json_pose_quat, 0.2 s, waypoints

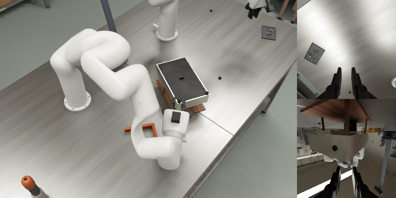R 479 -114 142, -51 86 4, -86 -51 -1, 27. L 430 560 199, 0 0 -100, -46 -89 0, 23. Camera 857 -725 1065, -41 46 -79, 74 67 0
{"right": {"position": [0.479, -0.114, 0.142], "rotation": [0.356, -0.605, 0.340, 0.625], "gripper": 0.027}, "left": {"position": [0.430, 0.560, 0.199], "rotation": [0.000, -0.971, 0.239, -0.002], "gripper": 0.023}}

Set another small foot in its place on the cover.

{"right": {"position": [0.476, -0.147, 0.164], "rotation": [0.353, -0.614, 0.352, 0.612], "gripper": 0.030}}
